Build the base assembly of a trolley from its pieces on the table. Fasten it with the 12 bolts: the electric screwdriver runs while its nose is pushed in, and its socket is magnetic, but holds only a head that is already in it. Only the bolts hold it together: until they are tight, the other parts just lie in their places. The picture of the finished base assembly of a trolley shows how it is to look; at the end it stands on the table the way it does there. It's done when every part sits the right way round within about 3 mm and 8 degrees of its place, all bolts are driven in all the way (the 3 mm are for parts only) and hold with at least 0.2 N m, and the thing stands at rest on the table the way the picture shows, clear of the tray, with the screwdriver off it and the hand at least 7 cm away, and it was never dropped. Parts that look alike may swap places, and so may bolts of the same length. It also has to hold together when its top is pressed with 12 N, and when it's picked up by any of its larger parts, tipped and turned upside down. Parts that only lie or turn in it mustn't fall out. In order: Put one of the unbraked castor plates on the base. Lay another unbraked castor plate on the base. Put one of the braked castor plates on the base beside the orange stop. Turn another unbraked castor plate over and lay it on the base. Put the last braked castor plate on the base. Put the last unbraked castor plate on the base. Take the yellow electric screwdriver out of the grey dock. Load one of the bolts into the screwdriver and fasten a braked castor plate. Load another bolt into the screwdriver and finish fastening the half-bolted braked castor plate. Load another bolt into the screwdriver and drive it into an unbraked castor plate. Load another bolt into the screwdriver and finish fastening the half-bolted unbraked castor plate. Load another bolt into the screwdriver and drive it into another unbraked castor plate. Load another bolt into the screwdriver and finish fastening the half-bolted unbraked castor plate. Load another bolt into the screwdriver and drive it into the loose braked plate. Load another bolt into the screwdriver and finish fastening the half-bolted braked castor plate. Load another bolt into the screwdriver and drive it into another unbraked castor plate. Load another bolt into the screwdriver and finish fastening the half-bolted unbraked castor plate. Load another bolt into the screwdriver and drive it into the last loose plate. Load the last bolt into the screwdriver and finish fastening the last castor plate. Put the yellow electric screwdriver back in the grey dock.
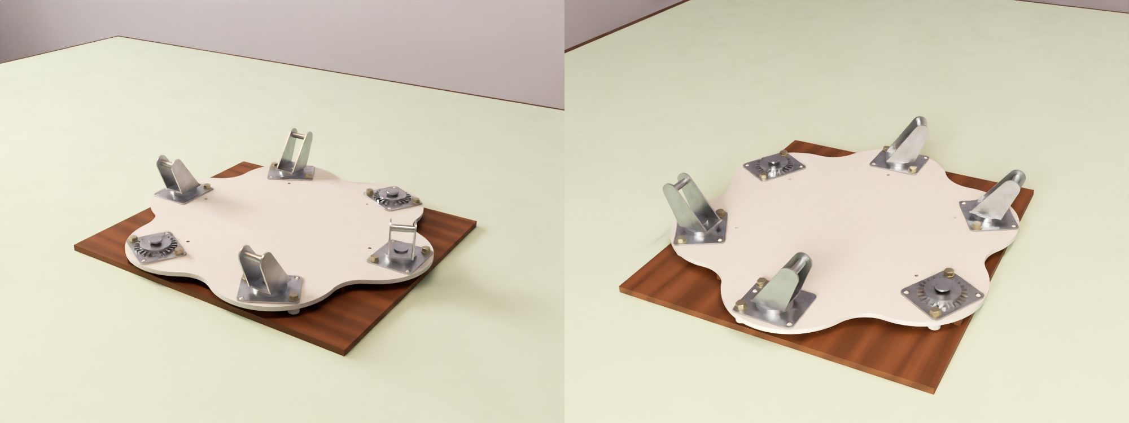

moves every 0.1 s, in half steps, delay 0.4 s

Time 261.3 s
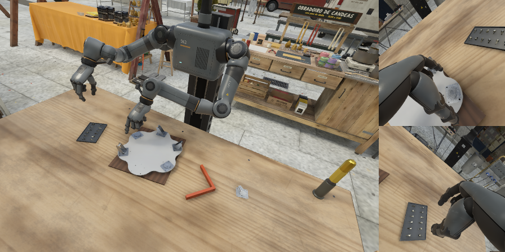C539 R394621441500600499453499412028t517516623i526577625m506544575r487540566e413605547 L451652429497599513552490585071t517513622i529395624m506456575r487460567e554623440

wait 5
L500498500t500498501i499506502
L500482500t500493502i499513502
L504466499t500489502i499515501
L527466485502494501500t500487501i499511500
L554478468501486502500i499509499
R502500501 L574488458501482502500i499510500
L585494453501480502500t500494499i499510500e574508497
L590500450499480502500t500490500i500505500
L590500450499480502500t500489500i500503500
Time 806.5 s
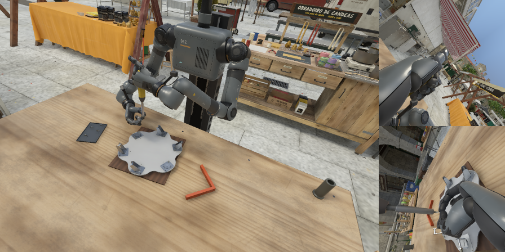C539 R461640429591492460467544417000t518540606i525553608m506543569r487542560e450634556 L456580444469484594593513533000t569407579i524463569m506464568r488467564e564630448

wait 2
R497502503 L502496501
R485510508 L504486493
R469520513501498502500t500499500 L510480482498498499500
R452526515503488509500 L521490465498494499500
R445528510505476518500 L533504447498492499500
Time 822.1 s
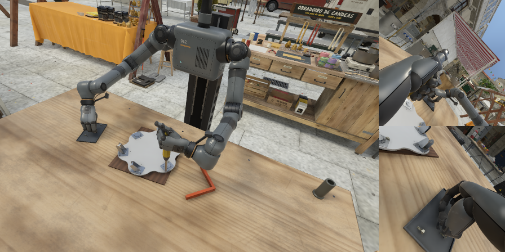C539 R394670434500600497515497401000t517539607i525554609m506544569r487541561e421617540 L485615390446487583582514555000t570407579i524463569m506465568r488468564e571627442

R499502498500536500500
R499502498500536500500
R499502498500536500500
R501502498502534501500
R501504498502530501500
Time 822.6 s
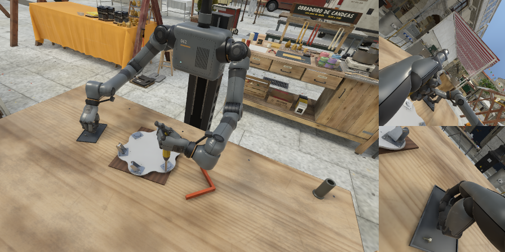C539 R394670433500600497480497402000t517539607i525554609m506544569r487541561e427623542 L485615390446487583582514555000t570407579i524463569m506465568r488468564e571627442

R501506498499524502500
R499506498499516502500
hold
hold
hold
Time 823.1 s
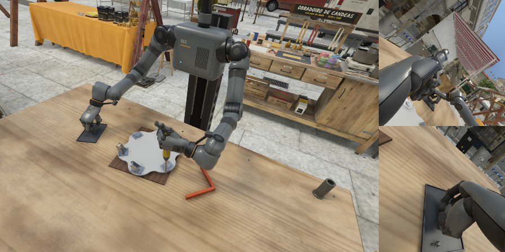C539 R394670433499600497448497415000t517539607i525554609m506544569r487541561e435629540 L485615390446487583582514555000t570407579i524463569m506465568r488468564e571627442

R501502498
hold
hold
Rt500501500i500499500
Rt500499500i500501500
Rt500498500i500502500
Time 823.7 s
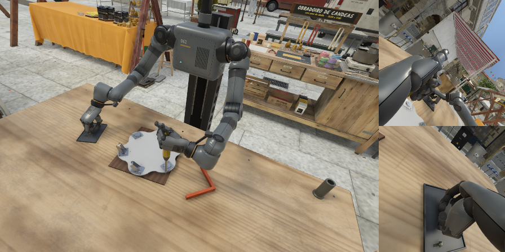C539 R394670433498600497446496416000t517539607i525554609m506544569r487541561e436630540 L485615390446487583582514555000t570407579i524463569m506465568r488468564e571627442

Rt500497500i500503500
Rt500495500i500506500m500500503r500499502
Rt500495500m500500504r500499504
Rm500500504r500499504
Rm500500503r500500503
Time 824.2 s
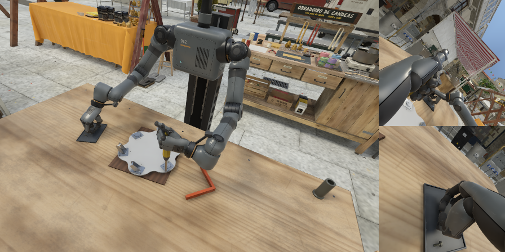C539 R394670433498600497446496416000t517538607i525555609m506544569r487541561e436630540 L485615390446487583582514555000t570407579i524463569m506465568r488468564e571627442

Rm500500502r500500502
hold
Rm500500501
R499500498
R499490498
R499480498501498498500
R499482498501488498500
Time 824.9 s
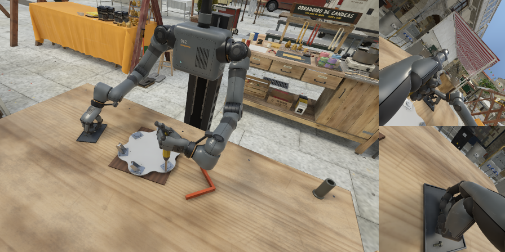C539 R394670433498600497446496416003t517532607i525560609m506544574r487540566e436630540 L485615390446487583582514555000t570407579i524463569m506465568r488468564e571627442

R499488496499476498500
R497494495499462498500
R495500494499452496500
R496502493498446493500
R497500491498444493500t500501500
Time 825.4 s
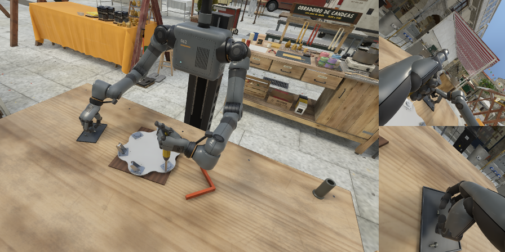C539 R394667433499600497452497413003t517532608i525560609m506544575r487540566e434629540 L486615390446487583582514555000t570407579i524463569m506465568r488468564e571627442

R496500493500444492500
R496500493502442492500 L501512496
R499500491502442492500
R499500491502442492500
R499500491502442492500
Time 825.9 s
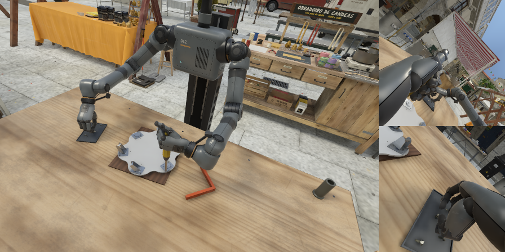C539 R393667432505600497497497400002t517533607i525560609m506544575r487540566e424620540 L485615390446487583582514555000t570407579i524463569m506465568r488468564e571627442

R499500491502444494500
R499500491504452495500
R499500491503460497500
R498500493502470499500
R499500496502482499500
